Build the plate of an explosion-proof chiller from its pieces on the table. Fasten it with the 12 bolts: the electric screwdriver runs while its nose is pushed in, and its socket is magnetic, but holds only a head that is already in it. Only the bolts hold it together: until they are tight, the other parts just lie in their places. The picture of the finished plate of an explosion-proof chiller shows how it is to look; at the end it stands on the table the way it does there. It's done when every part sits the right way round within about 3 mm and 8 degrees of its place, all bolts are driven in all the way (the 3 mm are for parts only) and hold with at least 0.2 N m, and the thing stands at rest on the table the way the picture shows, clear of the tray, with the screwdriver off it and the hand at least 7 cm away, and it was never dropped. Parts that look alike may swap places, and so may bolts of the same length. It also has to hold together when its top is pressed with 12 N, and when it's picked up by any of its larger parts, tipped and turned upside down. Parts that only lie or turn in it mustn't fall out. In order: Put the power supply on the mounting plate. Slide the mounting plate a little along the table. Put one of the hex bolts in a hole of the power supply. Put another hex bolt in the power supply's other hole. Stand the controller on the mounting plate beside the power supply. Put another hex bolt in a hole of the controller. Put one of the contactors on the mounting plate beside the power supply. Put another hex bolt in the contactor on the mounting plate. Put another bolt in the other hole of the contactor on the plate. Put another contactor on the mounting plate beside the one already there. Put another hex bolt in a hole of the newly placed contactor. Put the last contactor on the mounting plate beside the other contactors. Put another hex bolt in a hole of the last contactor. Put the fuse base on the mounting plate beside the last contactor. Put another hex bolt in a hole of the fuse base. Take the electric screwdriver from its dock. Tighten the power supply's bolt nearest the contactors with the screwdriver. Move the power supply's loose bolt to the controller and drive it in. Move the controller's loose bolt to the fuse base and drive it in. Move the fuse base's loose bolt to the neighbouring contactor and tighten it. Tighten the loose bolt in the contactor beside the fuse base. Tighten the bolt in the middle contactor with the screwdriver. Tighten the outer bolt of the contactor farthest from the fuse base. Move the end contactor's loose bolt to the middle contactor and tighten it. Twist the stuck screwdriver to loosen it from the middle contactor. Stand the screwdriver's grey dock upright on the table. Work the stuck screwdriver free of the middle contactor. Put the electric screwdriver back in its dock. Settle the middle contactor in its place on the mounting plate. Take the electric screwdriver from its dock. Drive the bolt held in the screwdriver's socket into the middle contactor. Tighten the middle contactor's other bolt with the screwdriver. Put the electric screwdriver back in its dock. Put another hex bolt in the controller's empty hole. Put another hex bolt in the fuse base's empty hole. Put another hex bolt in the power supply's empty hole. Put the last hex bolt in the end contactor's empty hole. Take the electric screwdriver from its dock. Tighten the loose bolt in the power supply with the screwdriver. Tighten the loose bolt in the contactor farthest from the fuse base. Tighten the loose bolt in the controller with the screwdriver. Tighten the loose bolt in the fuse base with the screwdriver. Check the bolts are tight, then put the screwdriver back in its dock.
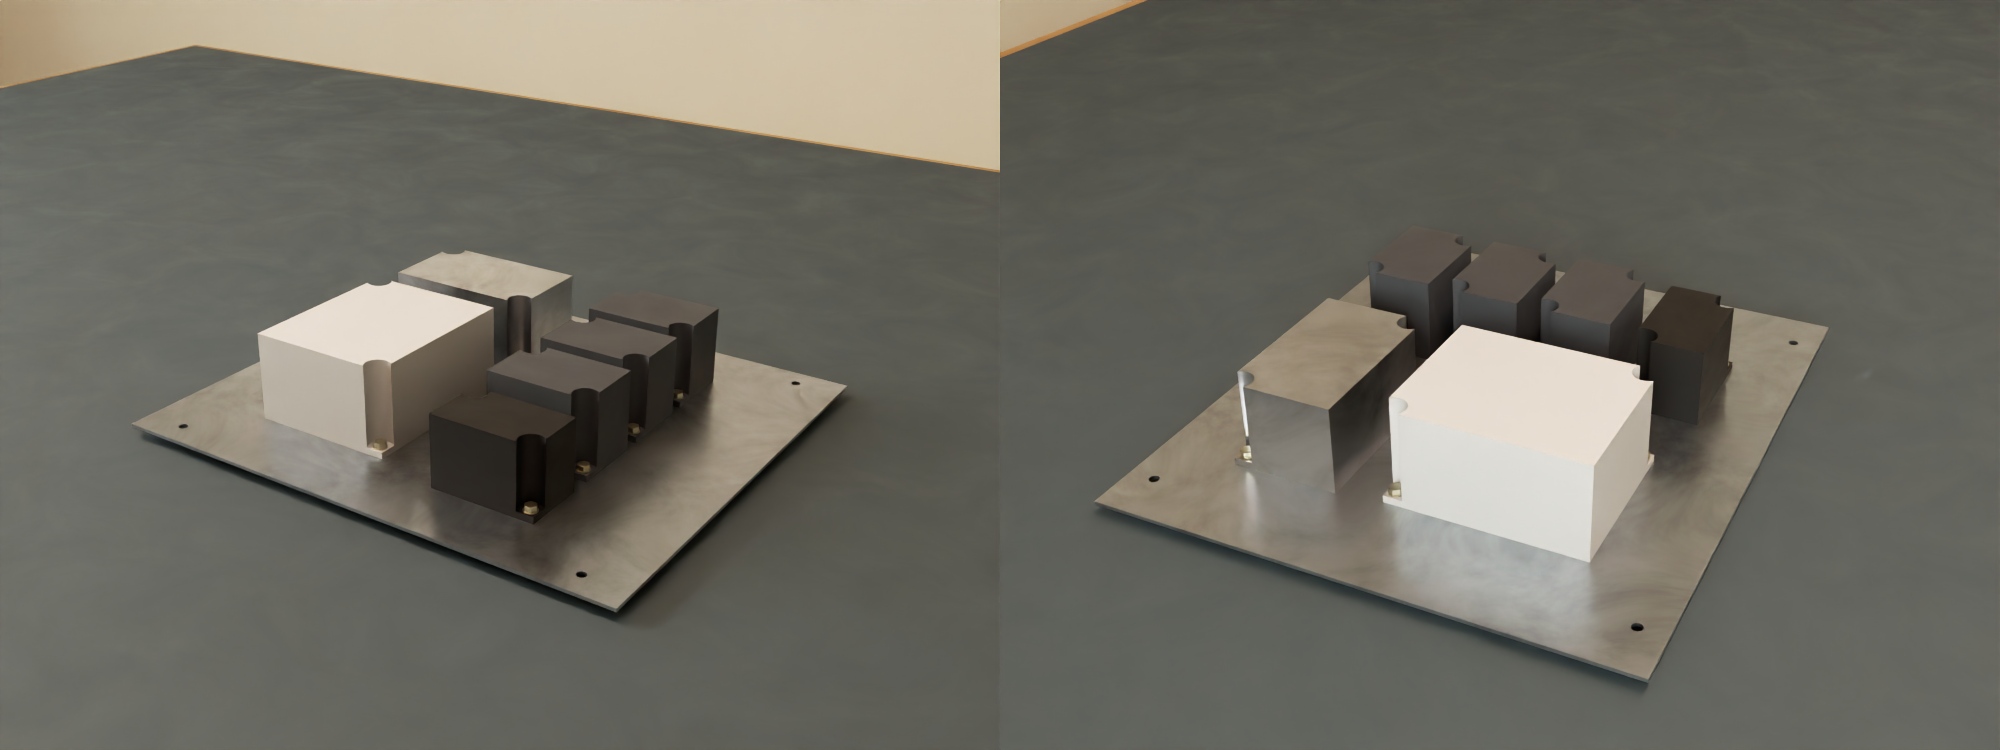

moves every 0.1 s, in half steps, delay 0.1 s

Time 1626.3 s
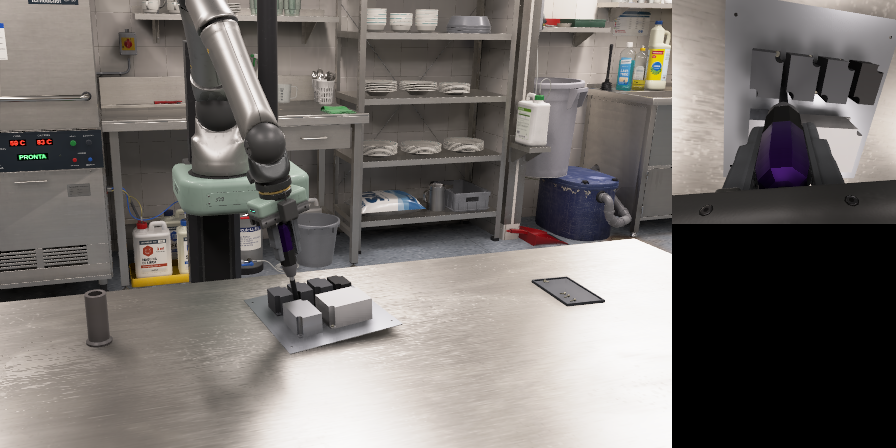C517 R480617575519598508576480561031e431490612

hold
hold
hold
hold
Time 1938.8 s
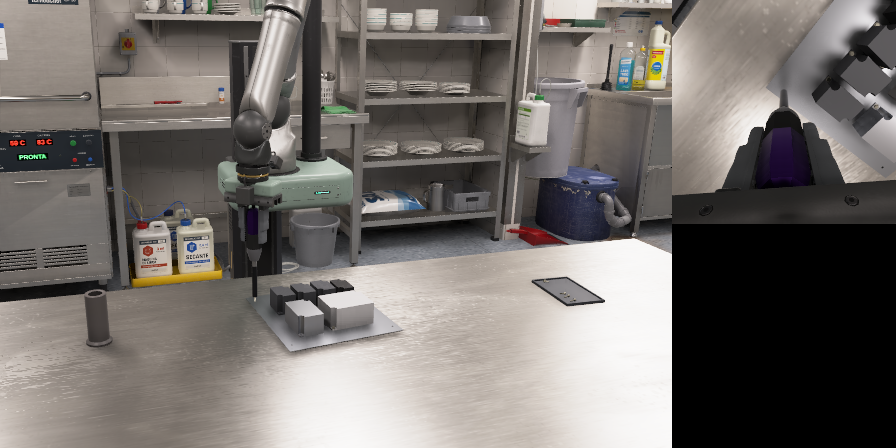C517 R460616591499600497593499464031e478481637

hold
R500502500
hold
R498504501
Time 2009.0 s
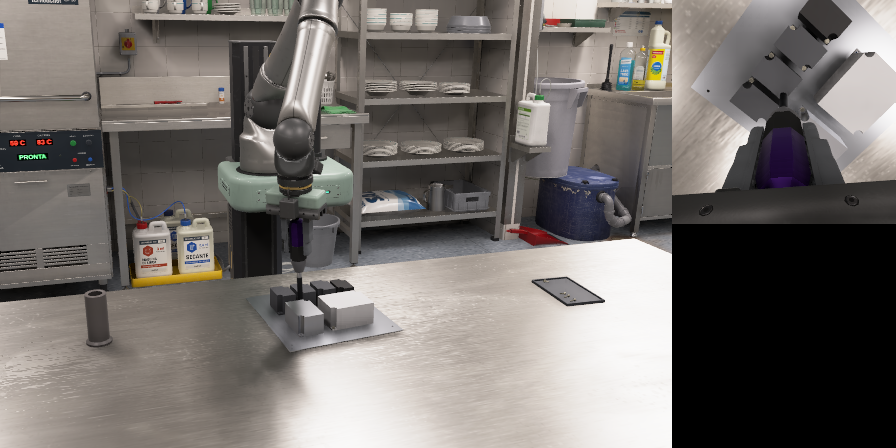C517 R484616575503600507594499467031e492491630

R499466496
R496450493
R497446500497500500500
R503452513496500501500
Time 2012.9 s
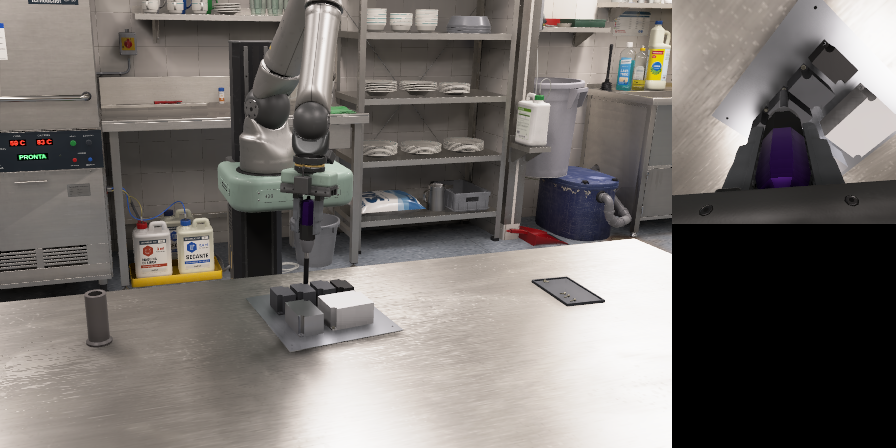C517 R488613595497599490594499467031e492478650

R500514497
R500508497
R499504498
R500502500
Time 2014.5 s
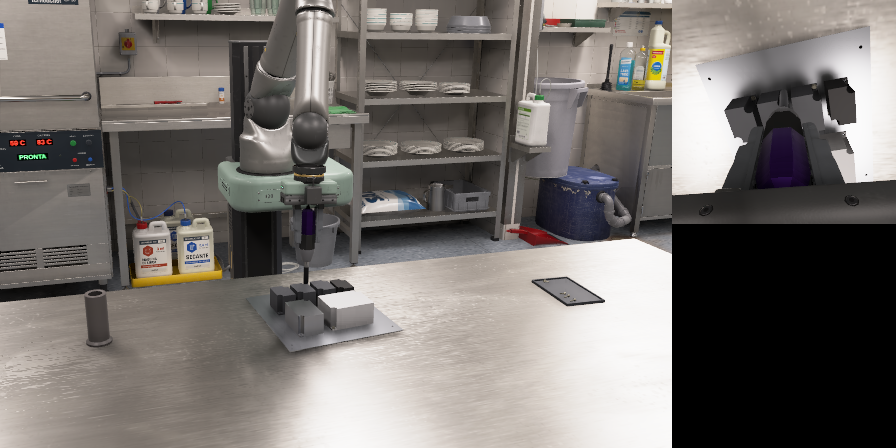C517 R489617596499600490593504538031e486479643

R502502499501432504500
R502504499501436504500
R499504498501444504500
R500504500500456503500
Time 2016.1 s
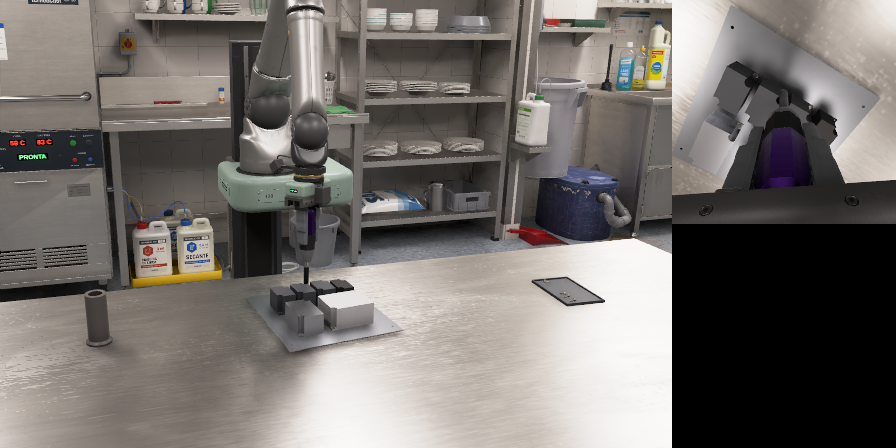C517 R488617597500600492549507587031e479479641

hold
hold
hold
hold
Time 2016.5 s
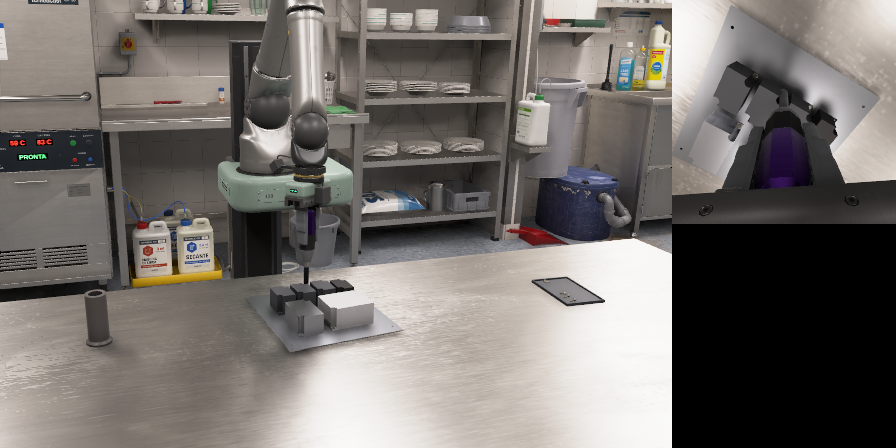C517 R488617597500600492549507587031e479479641

hold
hold
hold
hold
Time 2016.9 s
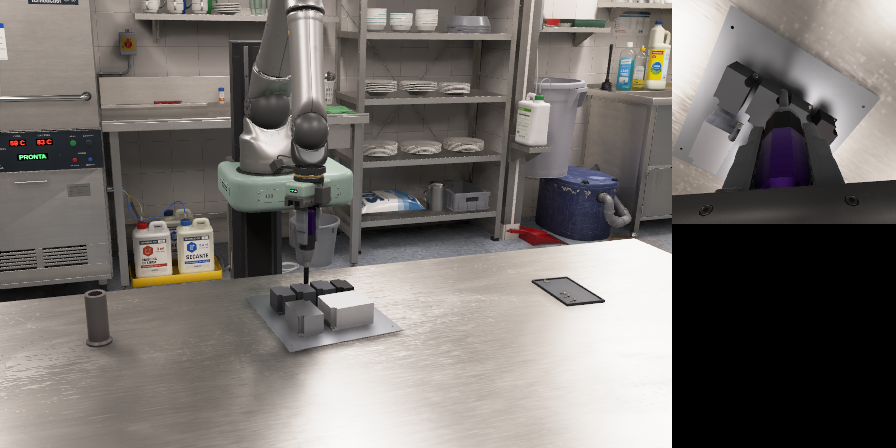C517 R488617597500600492549507587031e479479641

hold
hold
hold
hold
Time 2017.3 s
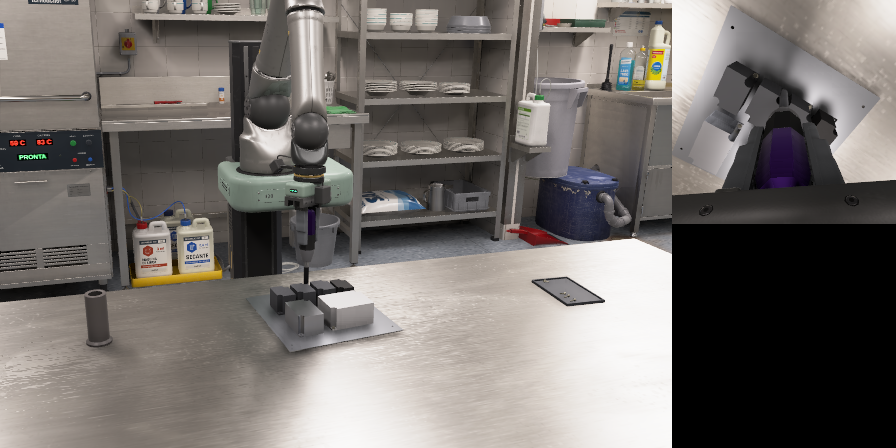C517 R488617597500600492549507587031e479479641

hold
hold
hold
hold
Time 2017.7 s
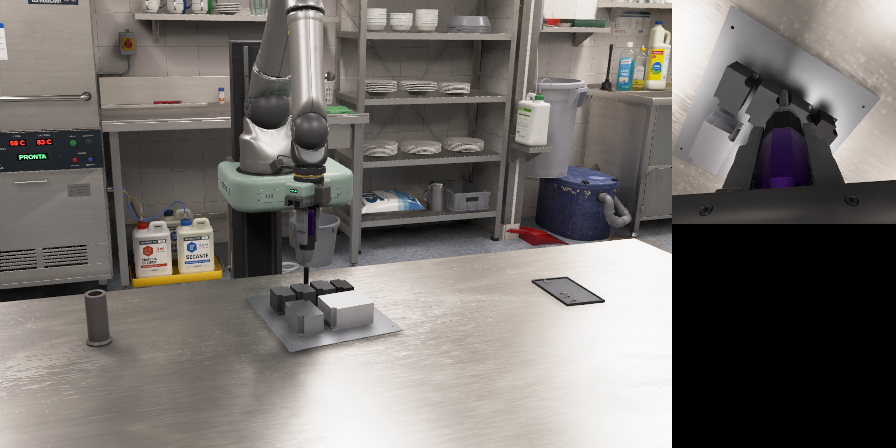C517 R488617597500600492549507587031e479479641

hold
hold
hold
hold
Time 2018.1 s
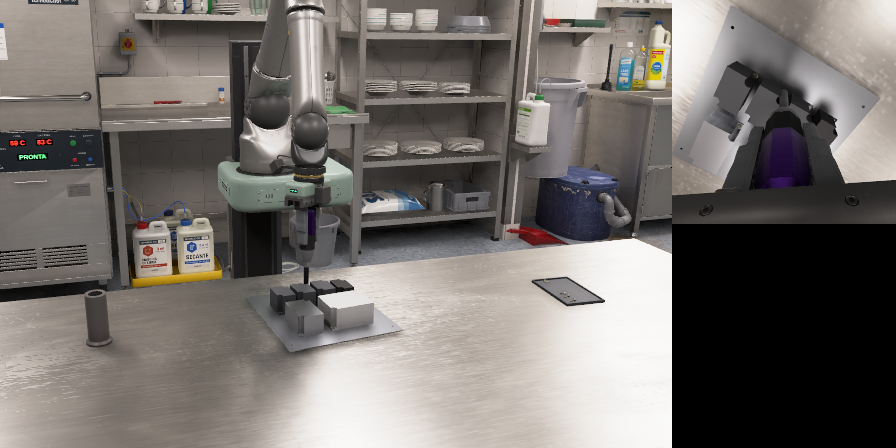C517 R488617597500600492549507587031e479479641

hold
hold
hold
hold
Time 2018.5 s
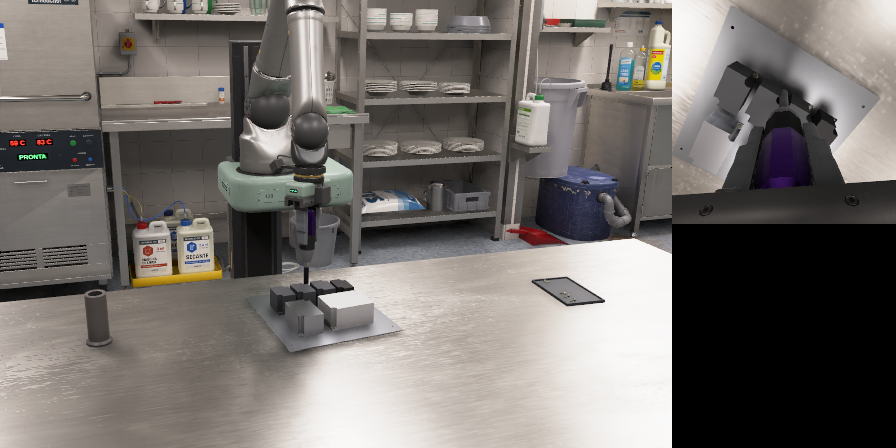C517 R488617597500600492549507587031e479479641

hold
hold
hold
hold
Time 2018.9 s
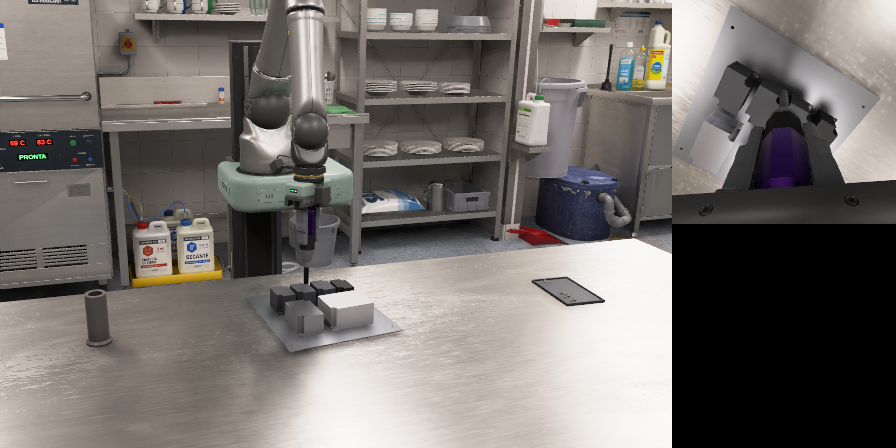C517 R488617597500600492549507587031e479479641

hold
hold
hold
hold
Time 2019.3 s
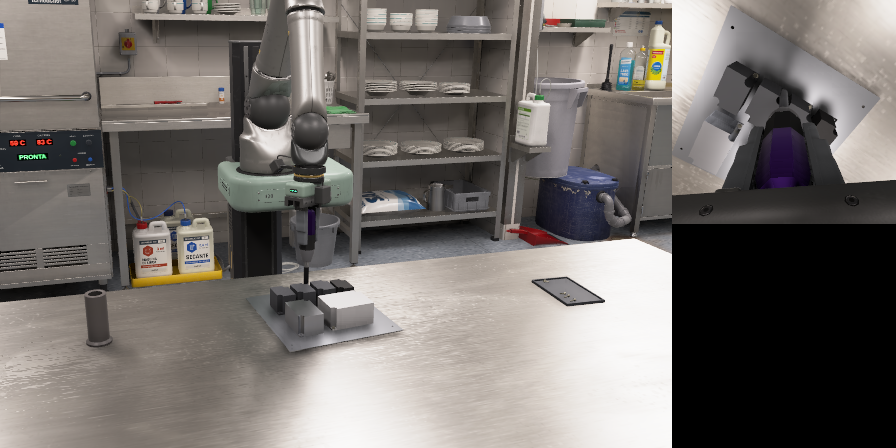C517 R488617597500600492549507587031e479479641

R500500500
R500498500500504500500
R498498501499518498500
R498496501497530497500
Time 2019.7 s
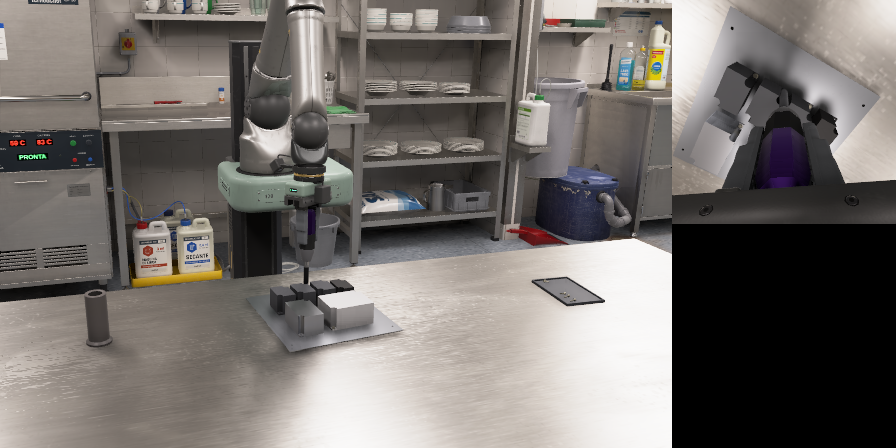C517 R488617597500600492552507585031e479479641

R500496500499530498500
R500500500500524497500
R500504500500514497500
R499502498500504500500
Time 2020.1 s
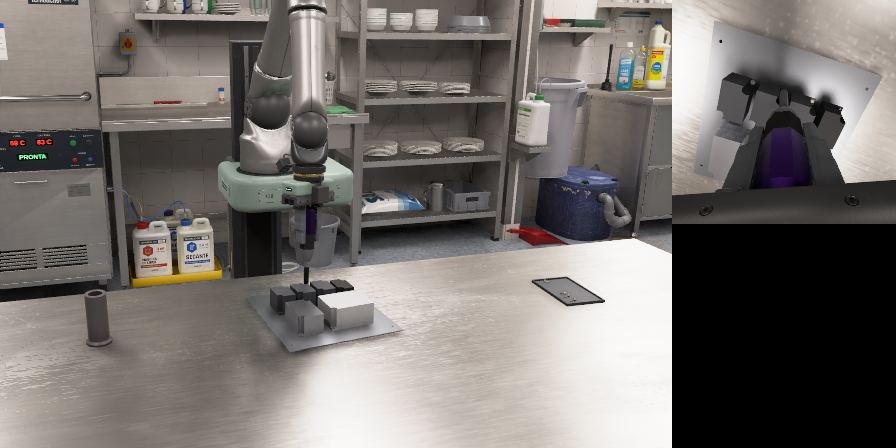C517 R489617597501600491568506573031e481478642

R500504500
hold
hold
hold
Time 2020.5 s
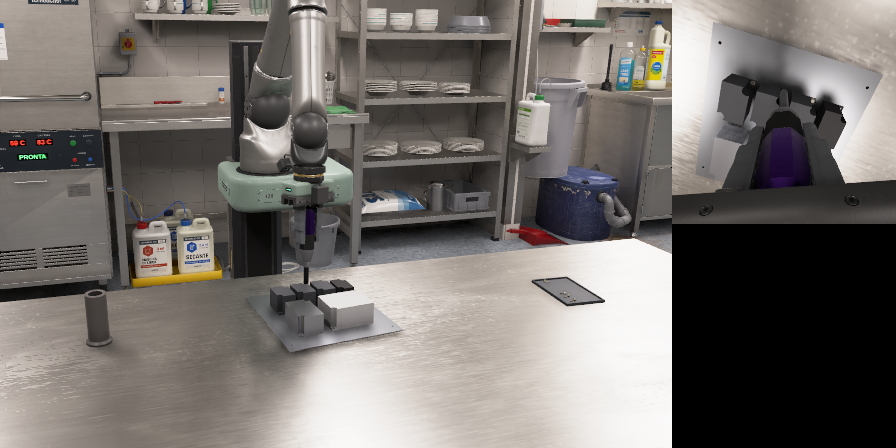C517 R489617597500600491568506573031e481479642

hold
hold
hold
hold
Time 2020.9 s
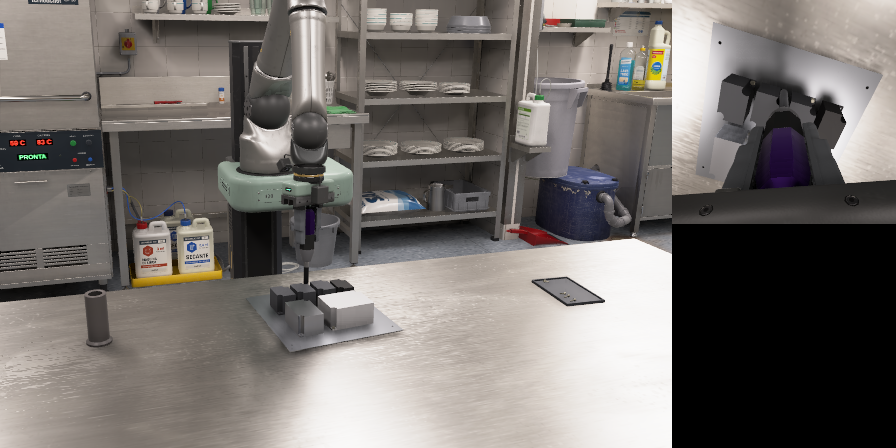C517 R489617597500600491568506573031e481479642

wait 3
R499502498
R499500498
R499498498500508500500
R500496500499524498500
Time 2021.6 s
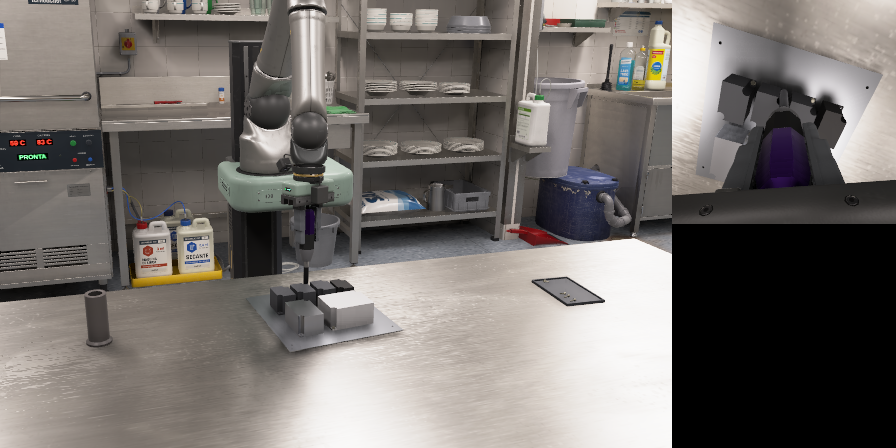C517 R488617597500600491569506572031e481479642

R500496500499530498500
R500498500499528498500
R500502500499522498500
R500502500
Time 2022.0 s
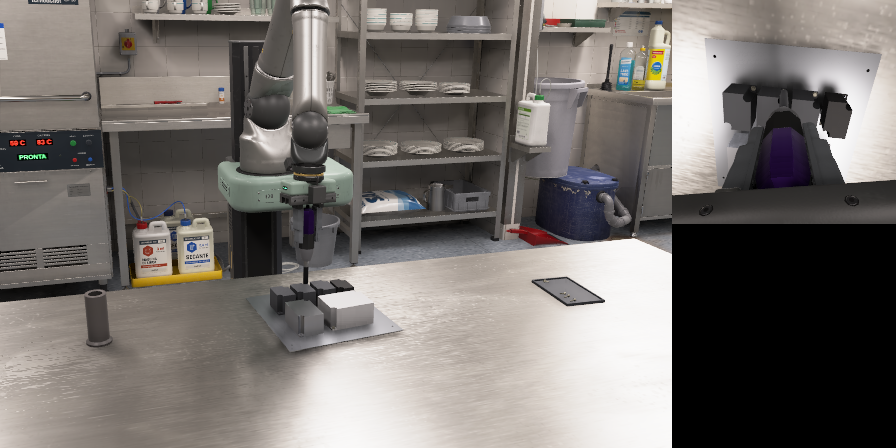C517 R488617596500600490583506556031e483479643

R500502497500502500500
R500504497
hold
hold
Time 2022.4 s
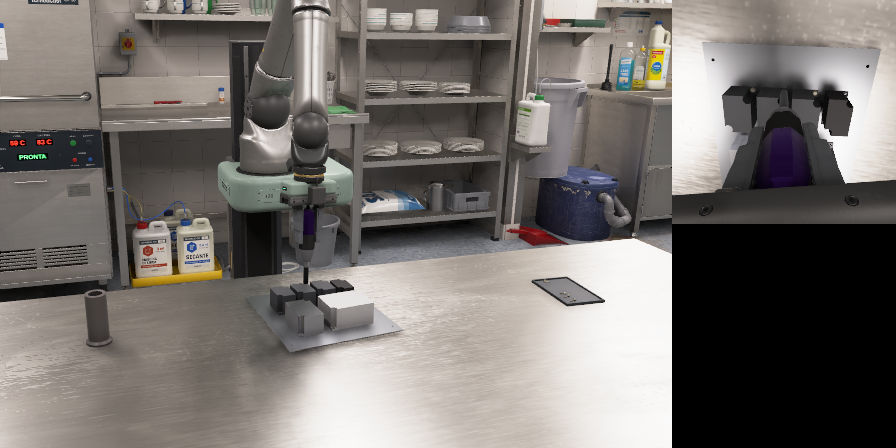C517 R489617596499600491584506554031e484479642

hold
hold
hold
hold
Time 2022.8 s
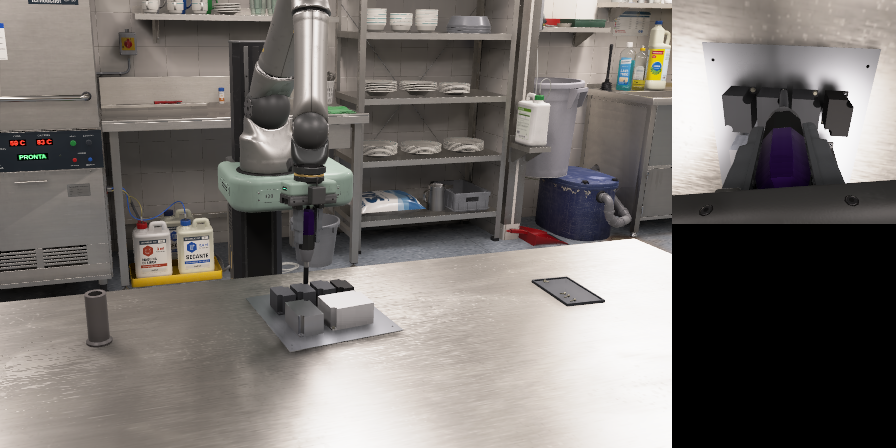C517 R489617596499600490584506554031e484479642

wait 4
R500500500500500500500
R500498500499512498500
R501498502499528498500
R501498502499532498500
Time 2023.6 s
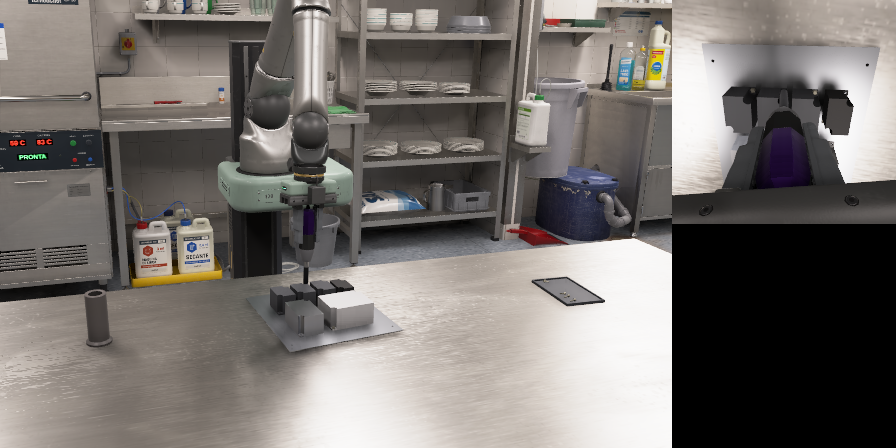C517 R489617596499600490586505550031e484479643

R500498500499528498500
R500502500500516497500
R500504500
R500504500
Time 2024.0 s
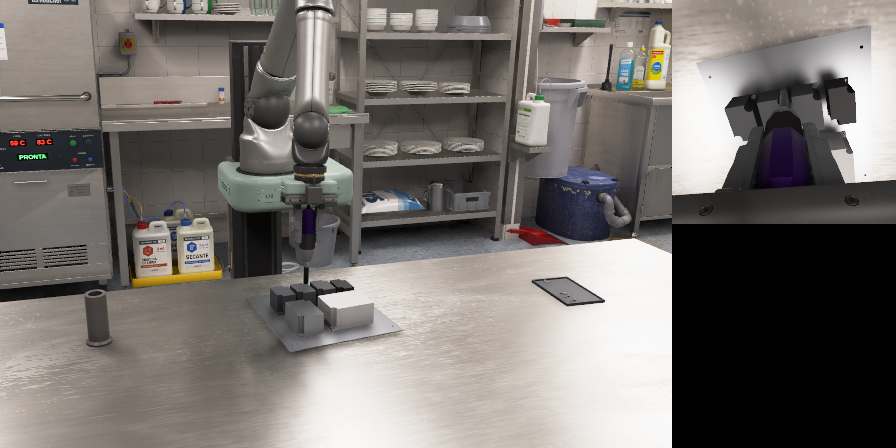C517 R489617595499599490595504532031e486479643

hold
R500504500500500500500
hold
hold
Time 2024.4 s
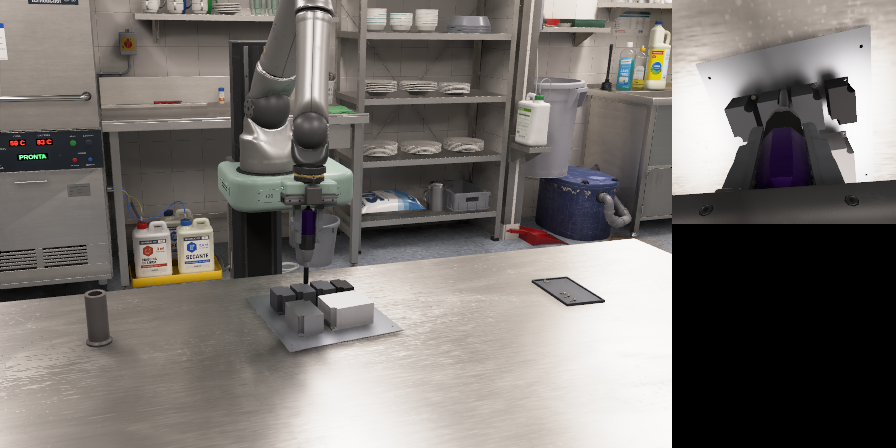C517 R489617595499599490595504532031e486479643

hold
hold
hold
hold
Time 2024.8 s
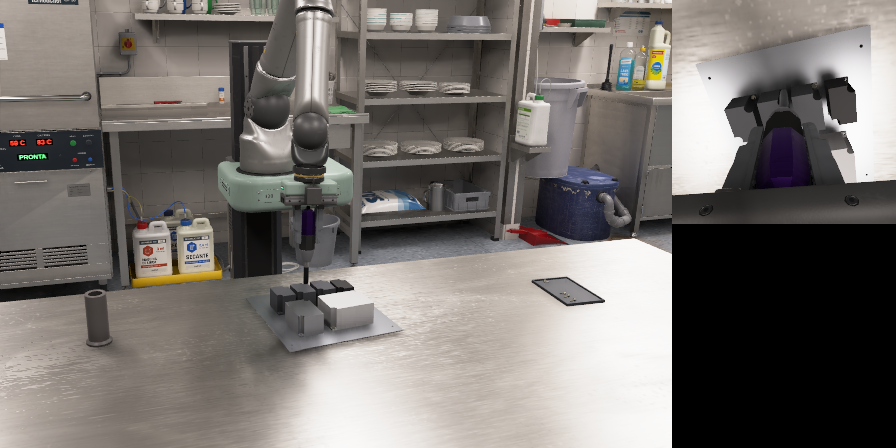C517 R489617595499600490595504532031e486479643

hold
hold
R500500500
R500498500500504500500
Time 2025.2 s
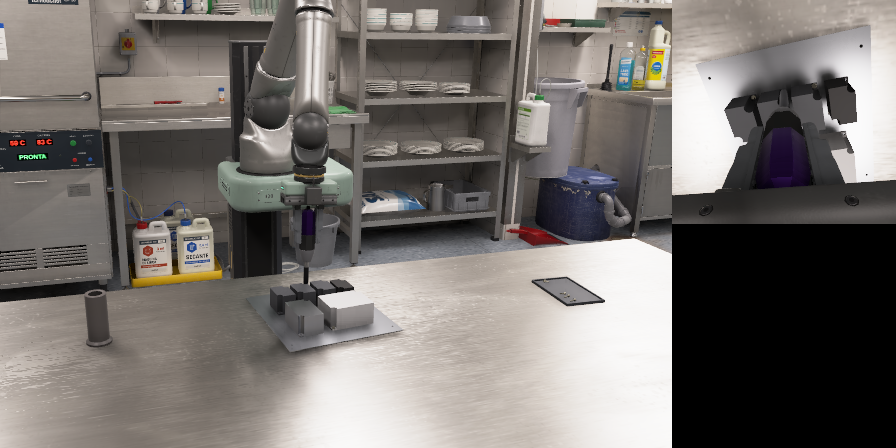C517 R489617595499600490595504532031e486479643

R500498500499518498500
R498496501499530498500
R500498500499530498500
R500500500499524498500
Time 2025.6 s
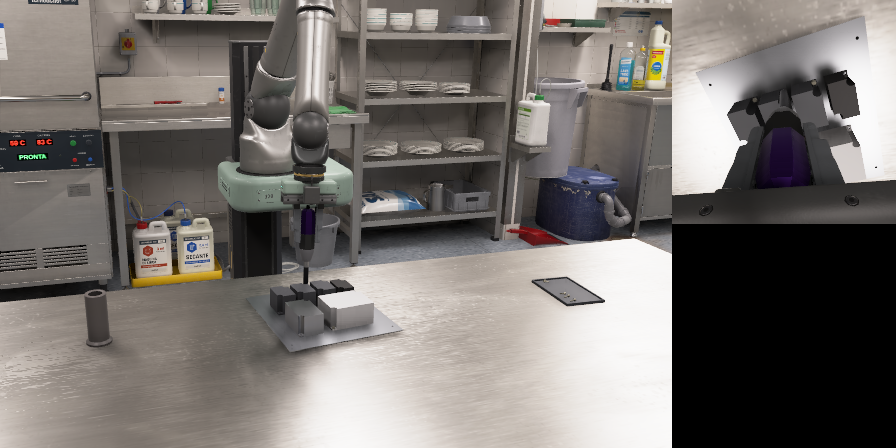C517 R488617595498599490599503516031e488479644

R500502500499512498500
R500504500
hold
R502504499
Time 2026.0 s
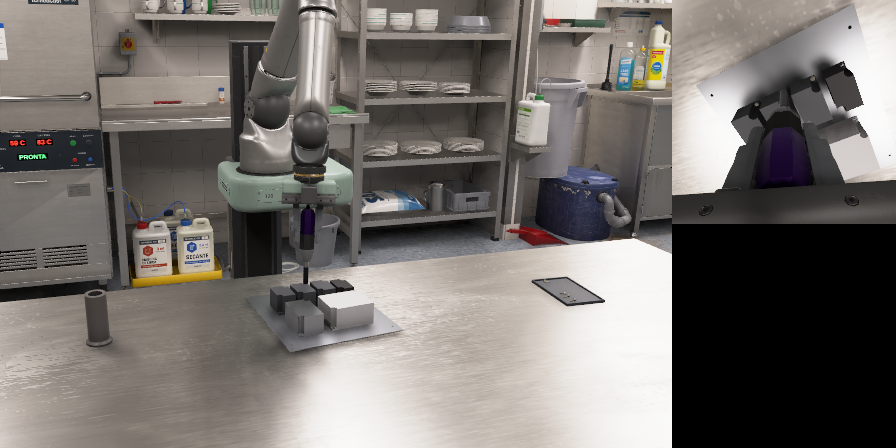C517 R488617595498599489600503508031e488480644

R502504499
hold
hold
hold
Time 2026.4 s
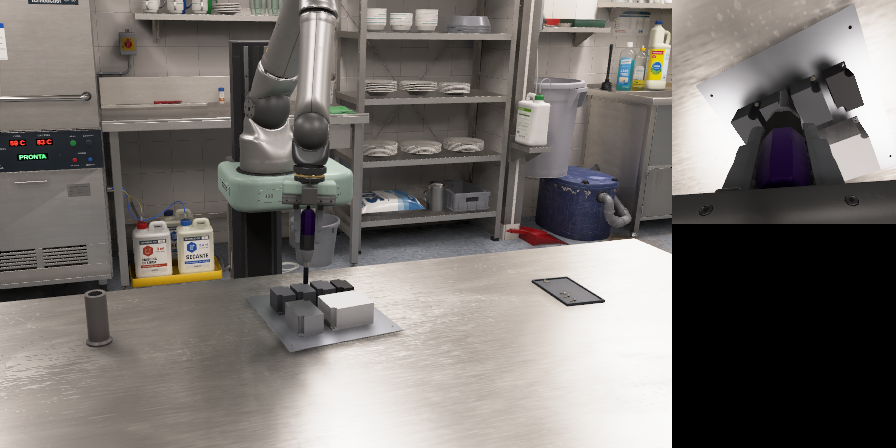C517 R488617595498599490600503508031e488480644

hold
hold
hold
hold
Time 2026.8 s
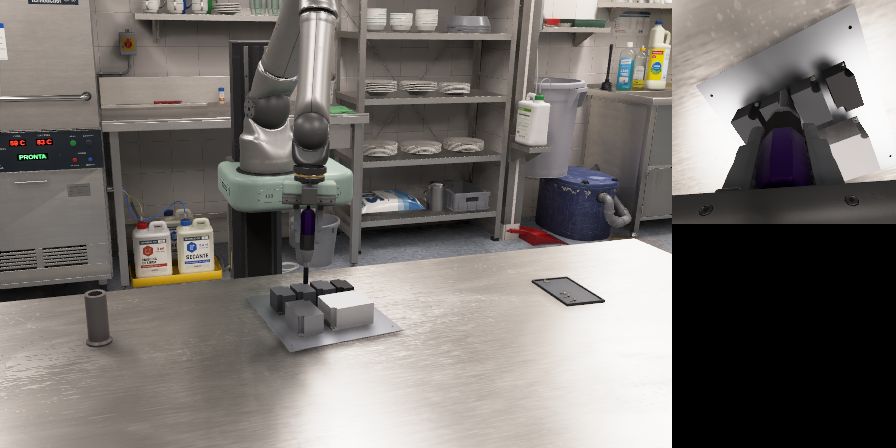C517 R488617595498599490600503508031e488480644

R500502500
R499500498
R499498498499510498500
R500496500499526498500
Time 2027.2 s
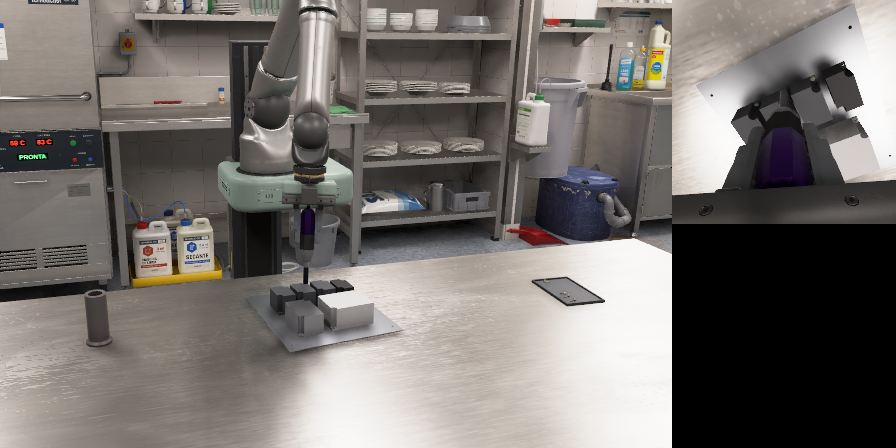C517 R488617595498599490600503508031e488480644

R500496500499530498500
R501498502499528498500
R500502500500520497500
hold
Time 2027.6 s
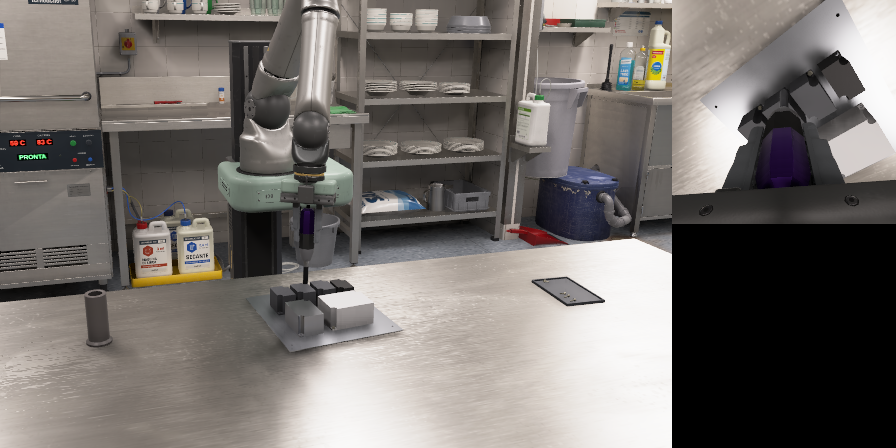C517 R488617595497599489599501485031e490480645

R500502500
R500504500
hold
hold
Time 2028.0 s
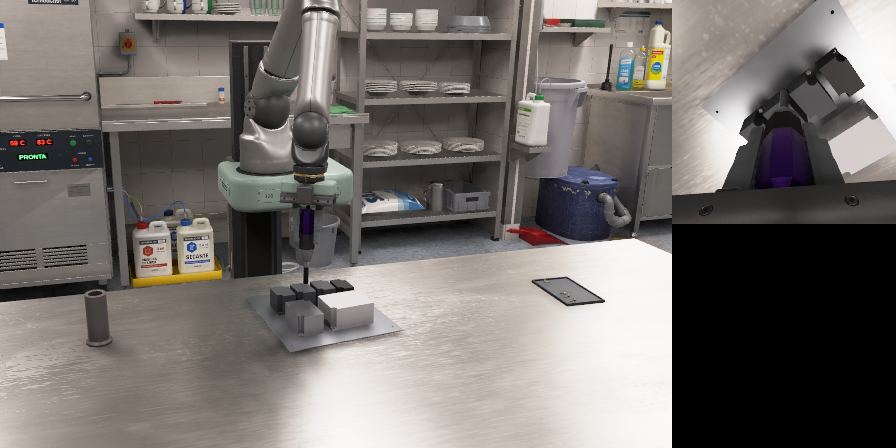C517 R488617594498599490599501484031e490480645

hold
hold
hold
hold
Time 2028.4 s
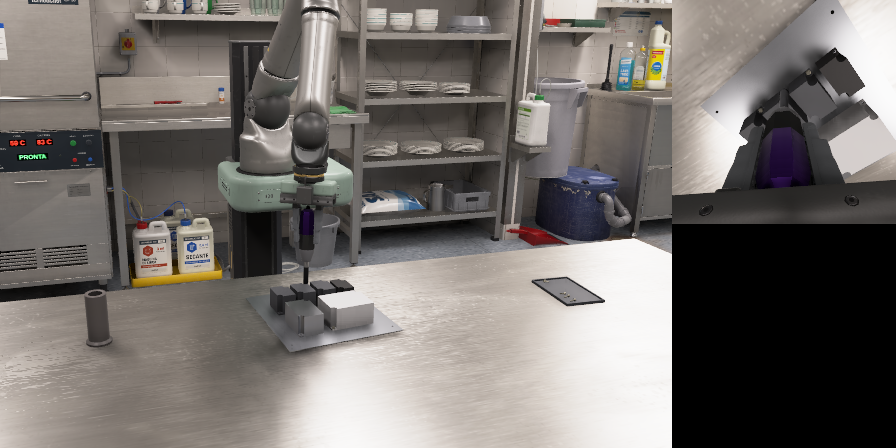C517 R488617594498599490599501484031e490480645

hold
hold
hold
hold
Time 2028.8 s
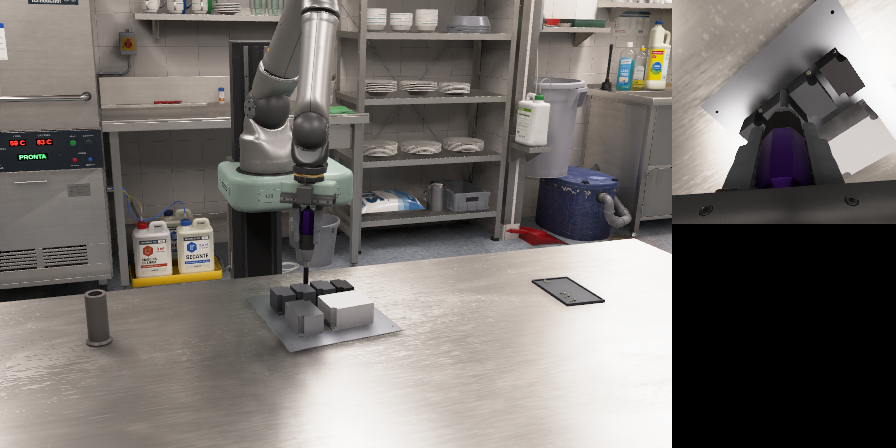C517 R488617594498599490599501484031e490480645

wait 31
R500502500500504500500
R500500500500508500500e513504502
R500498500499514498500
R500494500499520498500
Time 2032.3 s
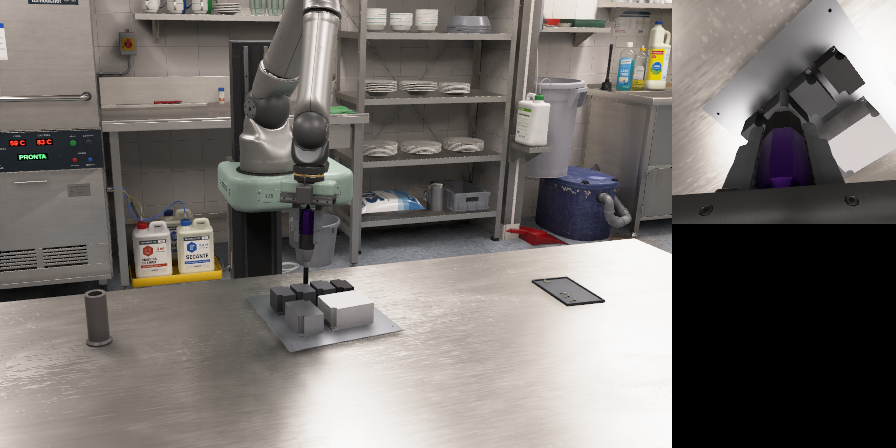C517 R488617594497599490598500479031e491480645

R501492502499518498500
R503494503500514500500
R501496504500508500500
hold
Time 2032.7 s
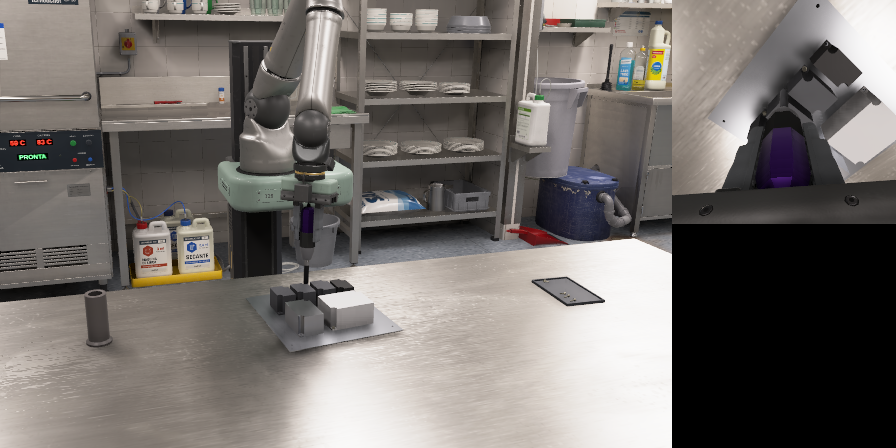C517 R488616595497599490594500467031e493480647

hold
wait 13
R501500502
hold
R498502501
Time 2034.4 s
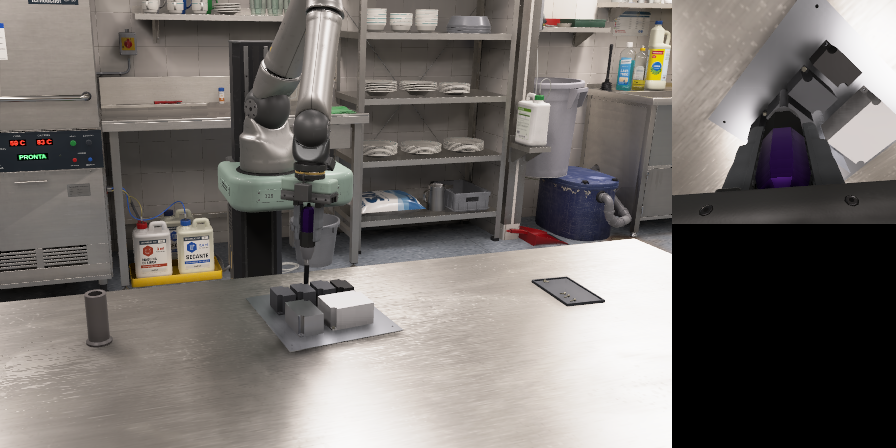C517 R488616595497599490594499467031e493480647

hold
R500502500
hold
hold
